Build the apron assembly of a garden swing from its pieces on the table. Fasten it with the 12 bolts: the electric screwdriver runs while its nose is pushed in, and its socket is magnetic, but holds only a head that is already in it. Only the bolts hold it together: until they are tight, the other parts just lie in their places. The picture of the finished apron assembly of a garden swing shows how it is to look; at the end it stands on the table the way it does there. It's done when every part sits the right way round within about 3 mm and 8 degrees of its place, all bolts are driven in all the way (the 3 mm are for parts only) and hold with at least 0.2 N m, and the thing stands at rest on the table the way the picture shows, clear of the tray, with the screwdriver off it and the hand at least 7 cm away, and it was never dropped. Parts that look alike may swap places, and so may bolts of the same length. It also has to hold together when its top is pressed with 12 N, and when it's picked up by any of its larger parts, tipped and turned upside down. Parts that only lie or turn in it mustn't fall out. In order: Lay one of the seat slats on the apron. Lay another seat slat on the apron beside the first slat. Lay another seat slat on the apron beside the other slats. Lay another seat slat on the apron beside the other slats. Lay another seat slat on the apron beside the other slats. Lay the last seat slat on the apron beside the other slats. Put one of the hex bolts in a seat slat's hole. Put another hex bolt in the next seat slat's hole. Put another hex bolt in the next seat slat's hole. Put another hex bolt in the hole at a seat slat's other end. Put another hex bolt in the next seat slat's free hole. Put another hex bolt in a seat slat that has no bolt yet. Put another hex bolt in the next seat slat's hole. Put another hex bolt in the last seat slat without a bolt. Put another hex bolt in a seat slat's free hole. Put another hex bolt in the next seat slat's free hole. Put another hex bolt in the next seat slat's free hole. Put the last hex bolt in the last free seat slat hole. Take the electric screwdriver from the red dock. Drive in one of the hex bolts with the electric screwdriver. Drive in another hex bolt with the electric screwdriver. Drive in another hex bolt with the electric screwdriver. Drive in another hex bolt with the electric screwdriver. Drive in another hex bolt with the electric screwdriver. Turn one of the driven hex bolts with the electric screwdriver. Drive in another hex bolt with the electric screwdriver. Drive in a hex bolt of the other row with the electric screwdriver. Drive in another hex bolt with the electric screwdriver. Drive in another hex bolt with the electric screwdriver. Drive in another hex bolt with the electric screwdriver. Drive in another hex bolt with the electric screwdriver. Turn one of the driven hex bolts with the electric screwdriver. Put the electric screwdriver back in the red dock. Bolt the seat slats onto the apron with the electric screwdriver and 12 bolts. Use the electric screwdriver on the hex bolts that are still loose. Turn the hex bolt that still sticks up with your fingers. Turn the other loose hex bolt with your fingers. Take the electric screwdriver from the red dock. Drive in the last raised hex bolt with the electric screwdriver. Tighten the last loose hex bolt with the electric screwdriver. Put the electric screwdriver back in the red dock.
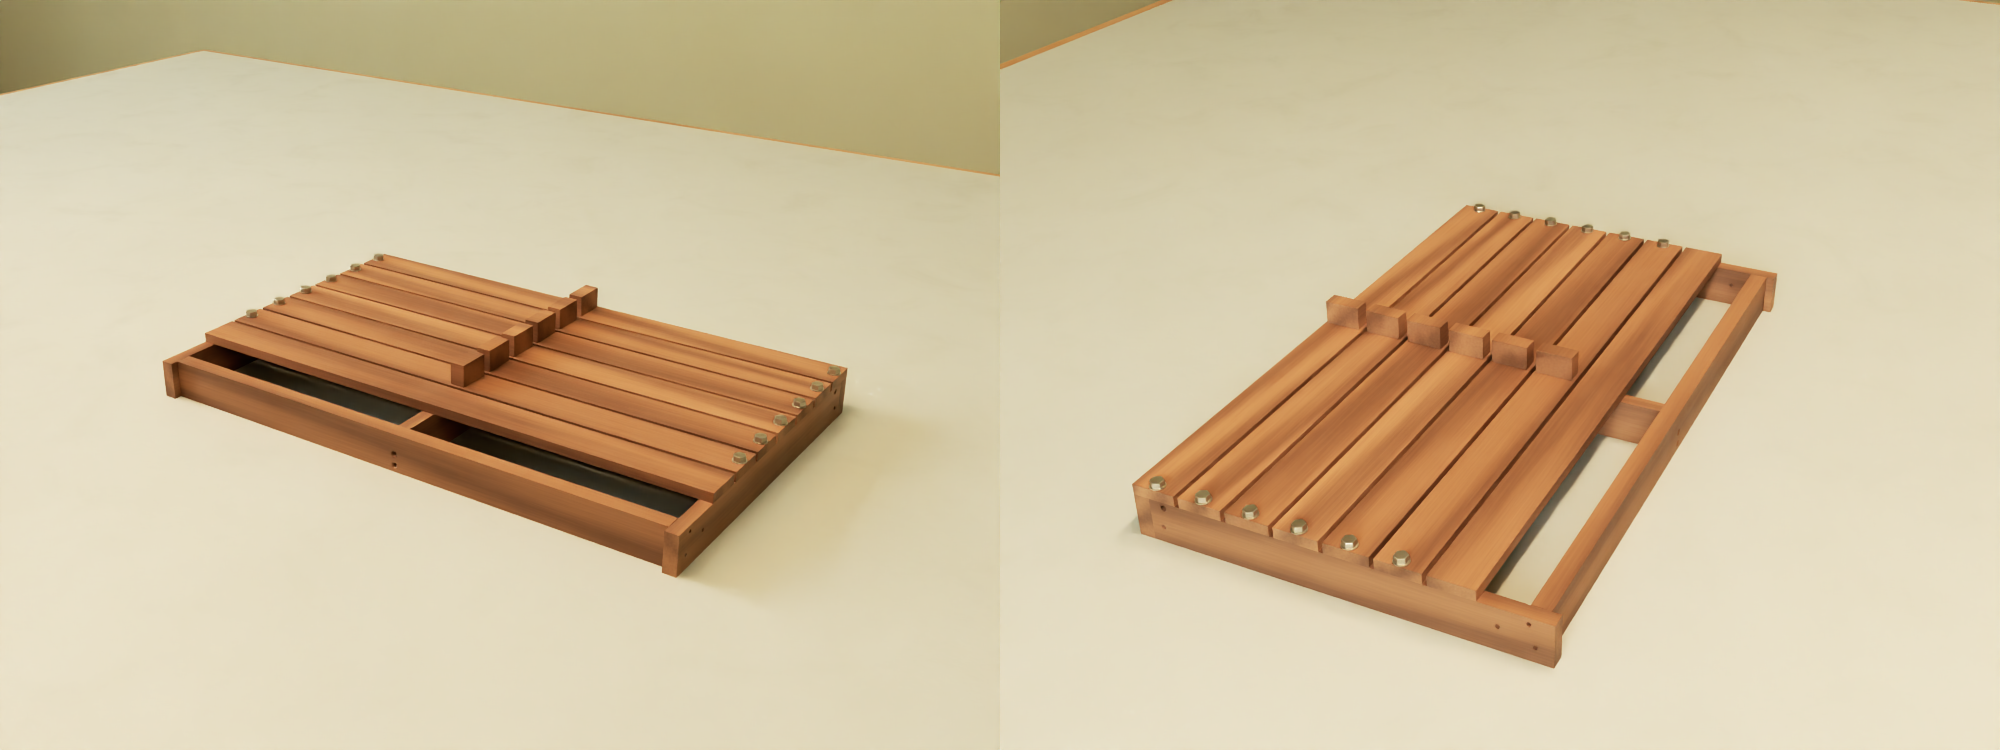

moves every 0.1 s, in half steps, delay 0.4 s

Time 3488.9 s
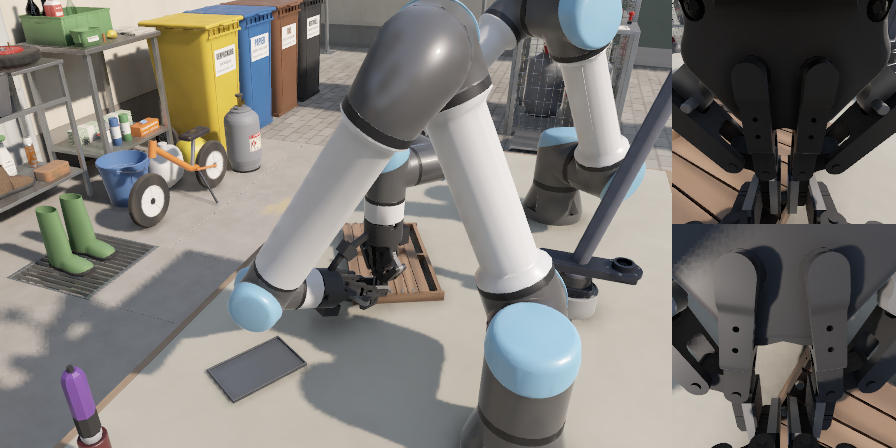C528 R520663489498600500445499584005 L519662488578534552555501417030

hold
hold
hold
hold
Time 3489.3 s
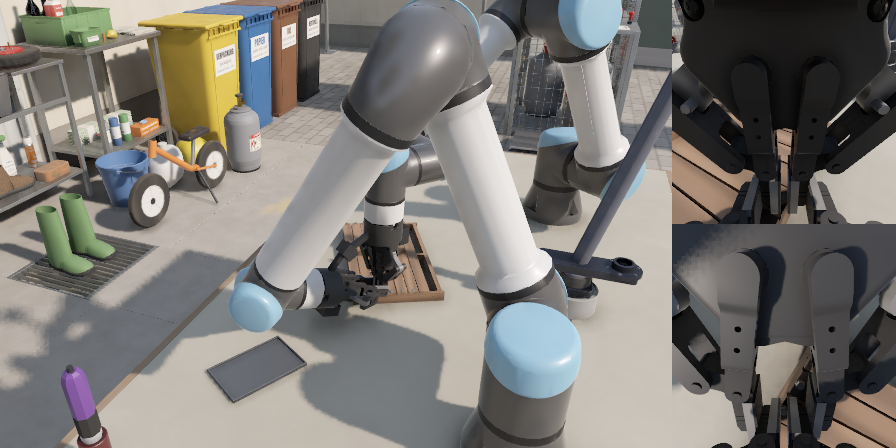C528 R520663489498600500444499583005 L519662488578534553556501417030

hold
hold
hold
hold
